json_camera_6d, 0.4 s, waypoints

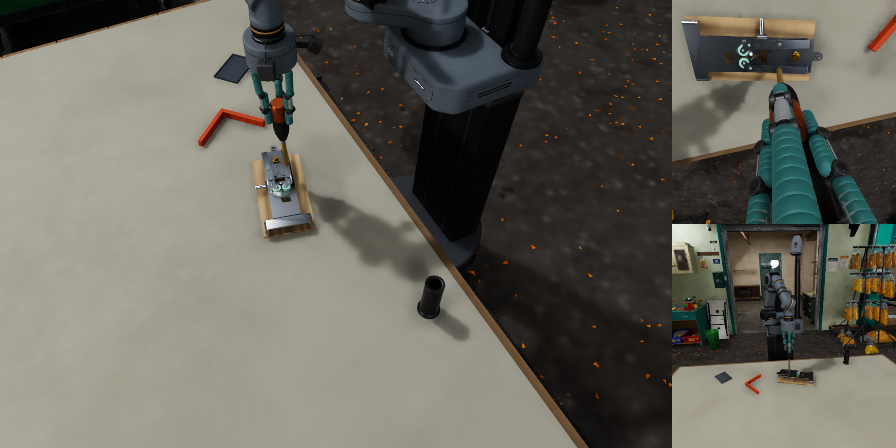R -123 -240 1176, 2 59 81, -83 -44 34, 36. Base. Camera 1025, -2 -59 -81
{"arm": {"position": [-0.123, -0.240, 1.176], "rotation": [-0.553, 0.679, -0.484, -0.833, -0.437, 0.339], "gripper": 0.036}, "base": [0.000, 0.000, 0.000]}

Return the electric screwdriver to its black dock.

{"arm": {"position": [-0.123, -0.248, 1.165], "rotation": [-0.552, 0.680, -0.483, -0.834, -0.435, 0.339], "gripper": 0.024}, "base": [0.000, 0.000, 0.000]}
